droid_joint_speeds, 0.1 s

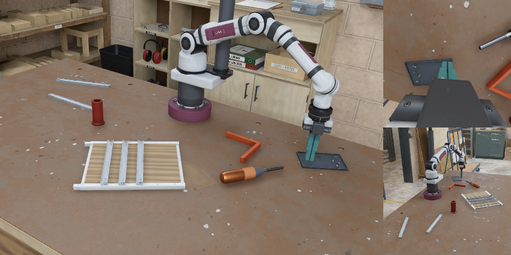R joints -78 60 63 -18 67 39, 109 513 44, 0 0 -100, 35 -94 0, 2. Camera 1260 739 690, -77 -44 -46, -52 85 6

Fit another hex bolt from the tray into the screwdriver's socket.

[0.06, -0.10, 0.17, 0.06, -0.13, -1.15, 1.00]
